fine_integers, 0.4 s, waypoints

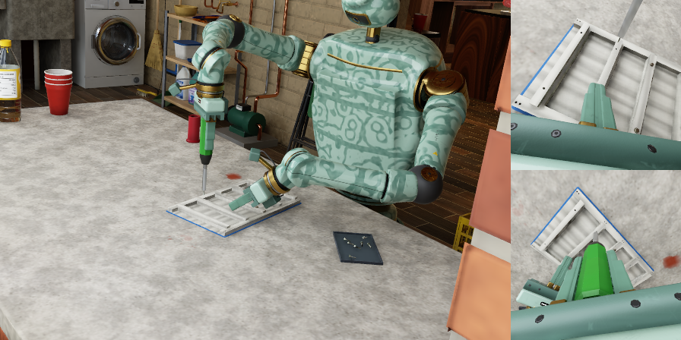R 627 -105 933, -1 1 -100, -42 -91 0, 31. L 614 -1 799, 26 -72 -65, -94 -35 0, 0. Base. Camera 1643 1023 1415, -69 -64 -34, -70 70 9
62651,-10488,93325,-30628,6807,166,3067,61386,-56,79924,20353,-14173,9410,0,0,0,0

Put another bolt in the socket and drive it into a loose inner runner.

62648,-10406,92952,-30679,6818,65,2070,61295,-73,79948,20356,-14179,9434,0,15,0,-1
